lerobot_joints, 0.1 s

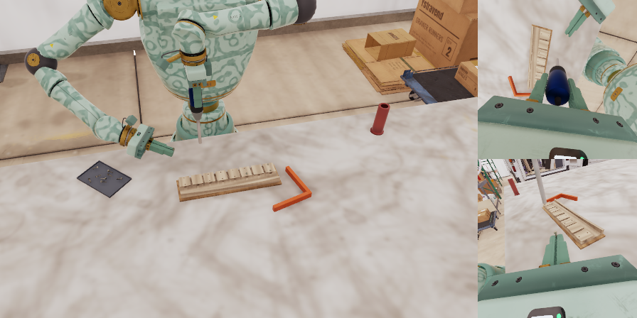R joints 20 64 -58 110 -24 23 -133, 384 -163 835, 39 87 -30, 92 -38 8, 2. L joints 111 1 -95 92 135 -102 32, 405 -67 1038, 0 0 -100, -100 -1 0, 37. Torso joints 318. Base. Camera 1365 -165 1711, -71 16 -69, 22 98 0
{"right_j1.pos": 20.5, "right_j2.pos": 64.1, "right_j3.pos": -58.5, "right_j4.pos": 109.7, "right_j5.pos": -24.2, "right_j6.pos": 22.9, "right_j7.pos": -133.2, "right_grip.pos": 2, "left_j1.pos": 110.8, "left_j2.pos": 1.3, "left_j3.pos": -95.0, "left_j4.pos": 91.9, "left_j5.pos": 134.8, "left_j6.pos": -102.5, "left_j7.pos": 31.7, "left_grip.pos": 34, "t1.pos": 317.9, "forward.pos": 0.0, "left.pos": 0.0, "turn_left.pos": 0.0}

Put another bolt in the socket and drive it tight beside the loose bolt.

{"right_j1.pos": 12.5, "right_j2.pos": 55.3, "right_j3.pos": -50.6, "right_j4.pos": 105.9, "right_j5.pos": -19.5, "right_j6.pos": 30.1, "right_j7.pos": -142.4, "right_grip.pos": 0, "left_j1.pos": 111.1, "left_j2.pos": 1.5, "left_j3.pos": -94.8, "left_j4.pos": 92.2, "left_j5.pos": 135.0, "left_j6.pos": -102.6, "left_j7.pos": 31.8, "left_grip.pos": 25, "t1.pos": 317.0, "forward.pos": 0.0, "left.pos": 0.0, "turn_left.pos": 0.0}
